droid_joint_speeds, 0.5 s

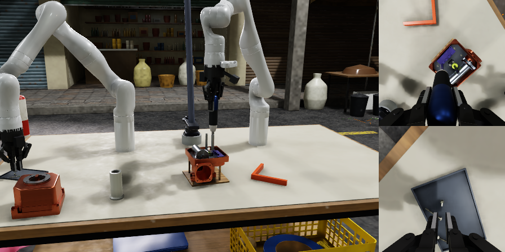R joints -61 42 -7 99 7 39 -82, 324 -727 48, 1 0 -100, -73 68 0, 11. L joints 67 25 37 84 -15 76 -78, 401 15 277, 0 0 -100, 76 -64 0, 32. Camera 1592 -265 513, -96 15 -25, 16 99 0

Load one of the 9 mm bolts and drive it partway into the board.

[0.00, 0.00, 0.00, 0.00, 0.00, 0.00, 0.00, 0.87, 0.00, 0.01, -0.01, 0.03, -0.01, -0.04, 0.01, 0.74]
